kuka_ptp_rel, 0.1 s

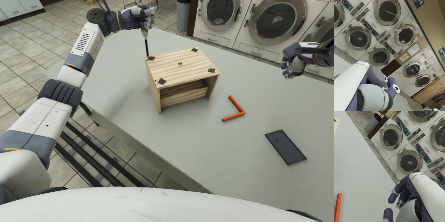R joints 73 75 -56 124 54 -81 48, 531 -357 299, 19 -15 -97, 98 -8 21, 2, tips 18 34 106, 18 60 108, 7 43 74, -10 40 66, -22 39 59. L joints 66 23 -33 54 124 -66 19, 693 88 392, -37 -93 -1, -93 37 -5, 0, tips 34 -65 102, 20 -40 66, 6 -39 66, -10 -34 61, -22 -33 58. Torso joints 654. Base. Camera 123 6 596, 58 5 -81, 8 -100 0

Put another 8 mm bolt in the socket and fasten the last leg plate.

R: PTP_REL {A1 0.14, A2 0.58, A3 0.73, A4 0.18, A5 4.53, A6 -0.49, A7 -0.95}
L: PTP_REL {A1 0.03, A2 -0.03, A3 0.00, A4 -0.12, A5 0.01, A6 -0.05, A7 -0.06}
